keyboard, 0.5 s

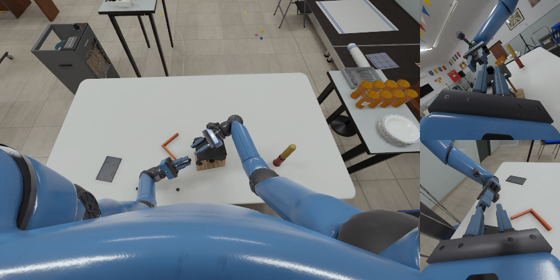R -68 746 339, -82 39 -42, -48 -5 88, 30. L -111 782 294, 91 -29 29, 41 71 -57, 17. Base. Camera 977, 0 89 46, 100 0 0

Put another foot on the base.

L> a6 r7 w16 k7 q5 l7 x17
